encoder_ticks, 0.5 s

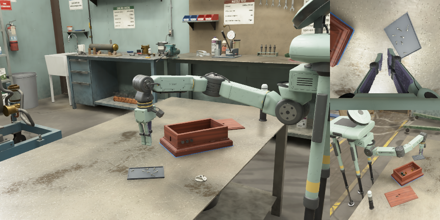R joints 5 101 -85 74 -80 99 -114, 731 320 876, -2 -2 -100, -7 100 -2, 12. Torso joints 581. Base. Camera -55 1309 1359, 55 -79 -27, -82 -57 -3
2110,3195,1078,2895,1136,3172,755,12,581,0,0,2048

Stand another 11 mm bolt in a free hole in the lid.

2019,3131,1037,2857,1075,3103,515,12,581,0,0,2048
